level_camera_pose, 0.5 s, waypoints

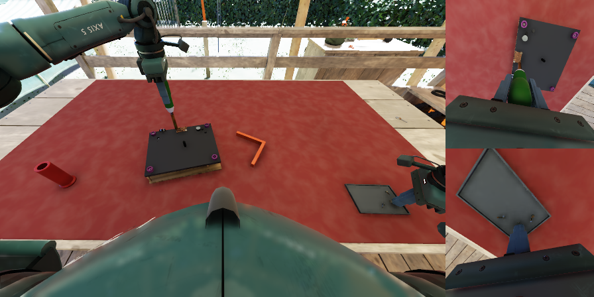R 543 455 169, 0 100 0, 54 0 84, 0. L -184 263 444, 1 100 -1, 17 -1 -98, 35. Base. Head 0 50. Camera 475, 0 77 64, 100 0 0
R636614292500600500554500584000 L454566361501600499517499402035 B500500500 E500500

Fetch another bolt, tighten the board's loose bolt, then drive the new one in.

R637610291500600500554500584009 L454566361501600499517499402001
